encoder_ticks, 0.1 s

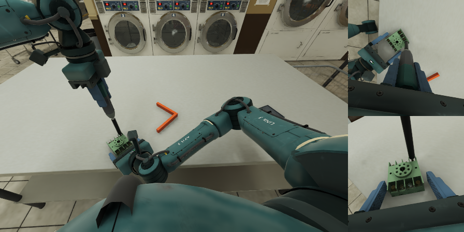R joints 65 17 -107 119 -6 -76 -87, 408 78 19, 77 44 -46, 49 -87 0, 84. L joints 105 26 -90 91 -75 96 139, 465 81 208, 0 -2 -100, 96 -29 0, 28. Torso joints 286. Base. Head -17 46. Camera 106 -24 455, 66 -21 -72, -30 -95 0
2792,2238,829,3397,1974,1186,1053,84,3246,2349,1026,3088,1193,3135,3628,28,286,0,0,2048,1849,2570

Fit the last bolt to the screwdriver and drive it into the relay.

2792,2238,828,3398,1973,1185,1053,84,3248,2349,1027,3088,1194,3137,3628,0,286,0,0,2048,1849,2570
